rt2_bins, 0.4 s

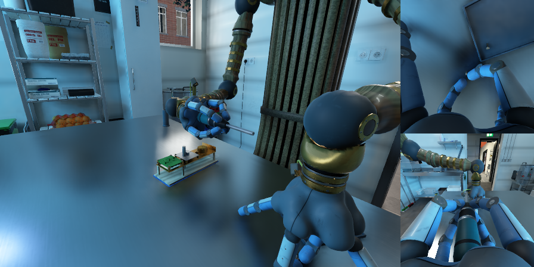R 580 133 203, 2 100 -1, 71 -2 -71, 24, tips 0 -21 178, 20 1 178, -2 23 178, -23 -1 178. L 640 431 2, -1 -1 -100, -100 4 1, 10, tips 0 15 162, 146 0 158, 0 -15 163, -146 0 157. Base. Camera 945 519 345, -57 -76 -32, -80 60 1

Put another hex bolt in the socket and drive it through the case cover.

0 128 128 128 128 128 128 243 128 128 128 128 128 128 128 128 128 128 128 128 128 130 135 128 128 128 243 128 128 128 128 128 128 128 128 128 128 128 128 128 128 128
